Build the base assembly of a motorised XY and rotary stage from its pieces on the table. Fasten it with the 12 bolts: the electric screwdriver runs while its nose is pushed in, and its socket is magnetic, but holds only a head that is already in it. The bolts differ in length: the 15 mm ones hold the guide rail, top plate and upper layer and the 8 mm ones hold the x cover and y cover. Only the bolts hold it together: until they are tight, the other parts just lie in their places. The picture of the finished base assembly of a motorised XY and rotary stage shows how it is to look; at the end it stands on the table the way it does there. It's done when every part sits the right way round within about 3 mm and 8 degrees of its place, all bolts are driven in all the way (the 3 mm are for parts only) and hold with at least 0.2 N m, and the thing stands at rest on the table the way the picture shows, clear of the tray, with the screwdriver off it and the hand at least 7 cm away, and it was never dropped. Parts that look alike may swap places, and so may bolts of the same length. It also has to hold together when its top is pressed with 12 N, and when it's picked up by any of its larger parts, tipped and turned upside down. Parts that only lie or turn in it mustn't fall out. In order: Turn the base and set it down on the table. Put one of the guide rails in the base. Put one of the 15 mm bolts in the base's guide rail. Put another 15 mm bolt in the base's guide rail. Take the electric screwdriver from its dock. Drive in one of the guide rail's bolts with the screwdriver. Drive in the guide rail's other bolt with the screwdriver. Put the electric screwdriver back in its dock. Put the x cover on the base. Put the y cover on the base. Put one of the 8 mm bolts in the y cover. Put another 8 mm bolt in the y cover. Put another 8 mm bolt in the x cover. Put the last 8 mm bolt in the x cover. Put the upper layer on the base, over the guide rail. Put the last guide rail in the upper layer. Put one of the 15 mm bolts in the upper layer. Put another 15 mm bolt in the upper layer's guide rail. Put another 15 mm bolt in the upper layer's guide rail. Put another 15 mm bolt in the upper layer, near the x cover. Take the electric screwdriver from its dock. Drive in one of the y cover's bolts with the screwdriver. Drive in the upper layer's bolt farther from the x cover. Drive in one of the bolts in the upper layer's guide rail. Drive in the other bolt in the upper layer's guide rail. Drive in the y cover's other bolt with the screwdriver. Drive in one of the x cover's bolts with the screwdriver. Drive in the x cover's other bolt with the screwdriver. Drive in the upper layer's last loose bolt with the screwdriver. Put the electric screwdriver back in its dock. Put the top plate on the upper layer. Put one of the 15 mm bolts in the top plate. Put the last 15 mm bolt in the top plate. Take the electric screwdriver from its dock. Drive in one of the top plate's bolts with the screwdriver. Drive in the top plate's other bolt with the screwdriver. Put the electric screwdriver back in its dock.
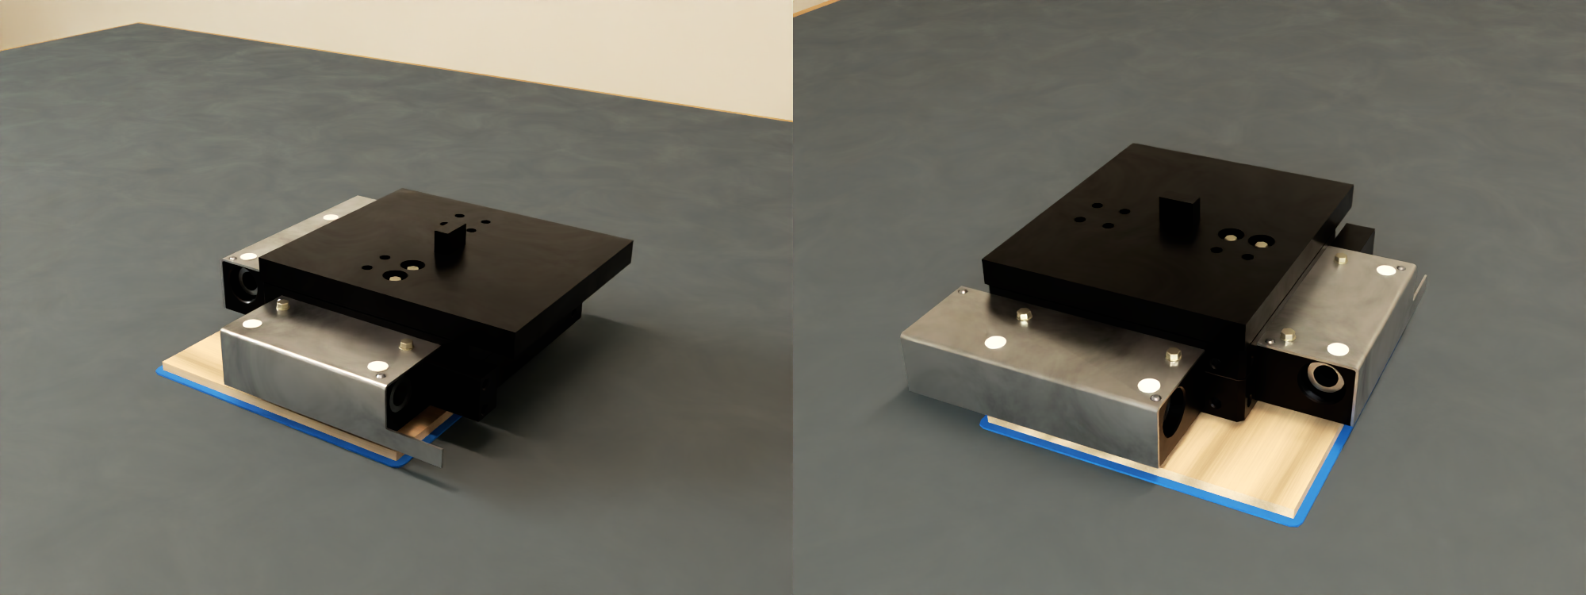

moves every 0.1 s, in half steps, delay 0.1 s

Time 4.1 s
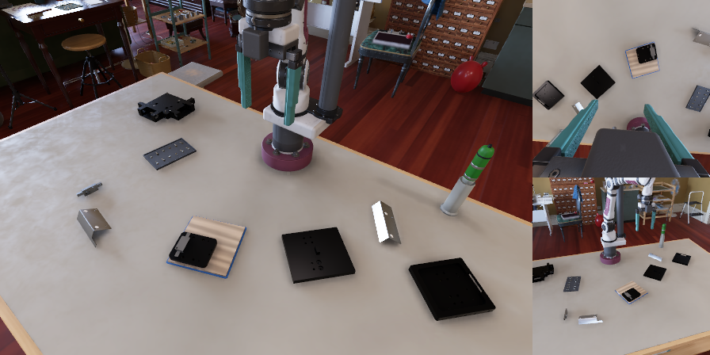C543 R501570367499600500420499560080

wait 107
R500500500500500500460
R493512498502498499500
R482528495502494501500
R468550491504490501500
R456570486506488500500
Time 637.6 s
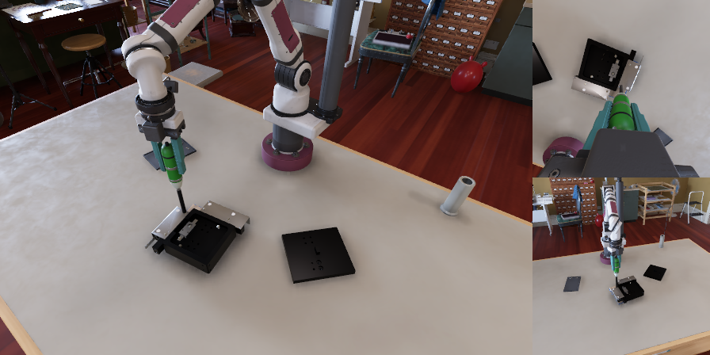C543 R449615379499600502402499521031

R500508500
hold
hold
R500506500
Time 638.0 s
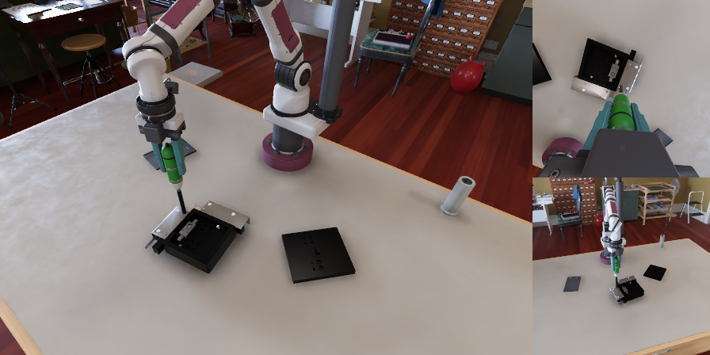C543 R449615379499600502402498520031

R500508500
hold
hold
R501508502
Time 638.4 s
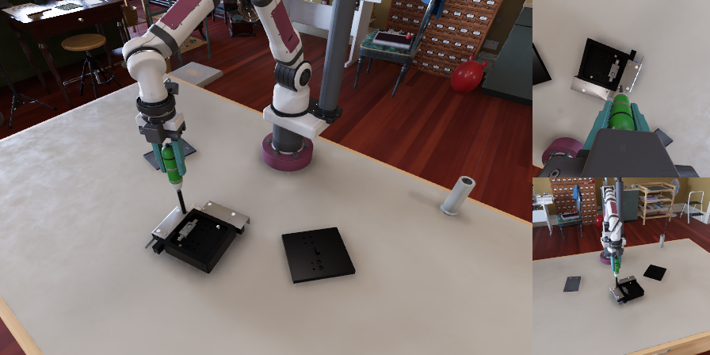C543 R449615379499600502402498521031

hold
hold
R500506500500500500500
R500508500
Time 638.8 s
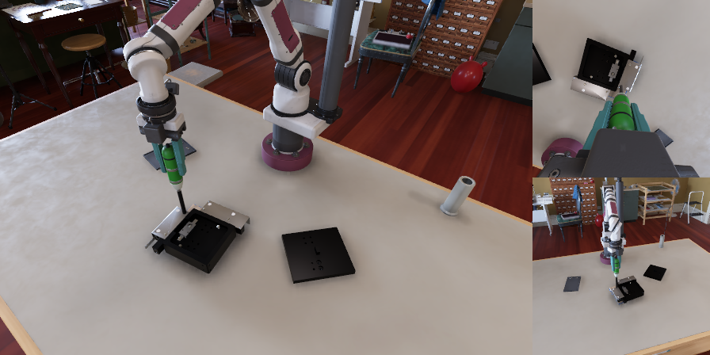C543 R449616379499600501402498521031

hold
hold
R500508500
hold
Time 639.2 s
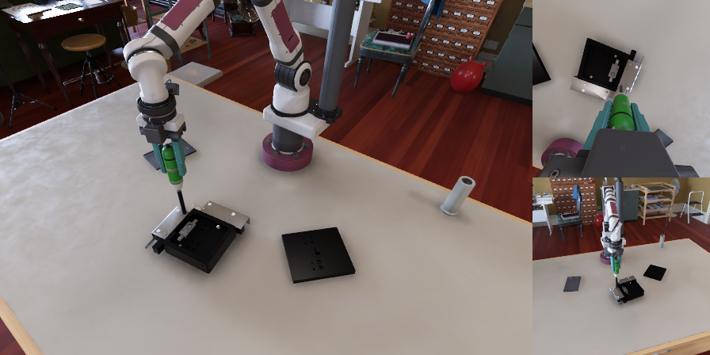C543 R449616379499600501402498521031

hold
hold
R500508500
hold
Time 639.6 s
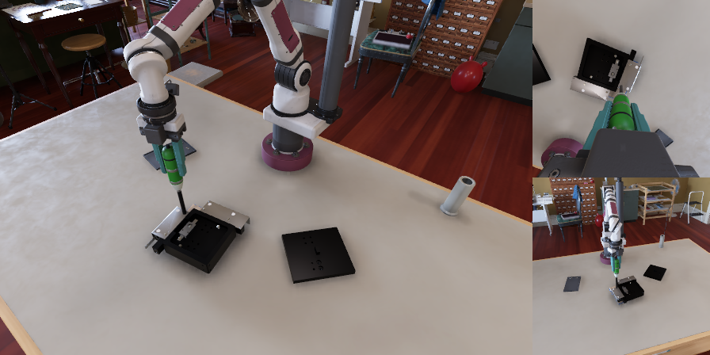C543 R449616379499600502402498521031

hold
R500508500
hold
hold
